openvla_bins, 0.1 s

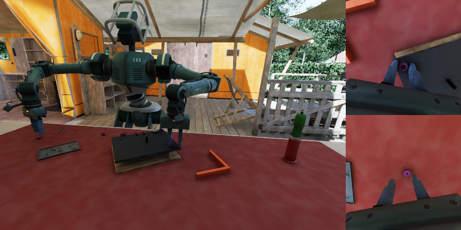R -670 78 795, -1 96 29, -89 -14 43, 40. L 8 116 650, -2 95 30, -99 -5 11, 27. Base. Camera 370, 2 -95 -30

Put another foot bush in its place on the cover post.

124 134 130 128 128 128 112 128 128 128 128 128 128 63 128 128 128
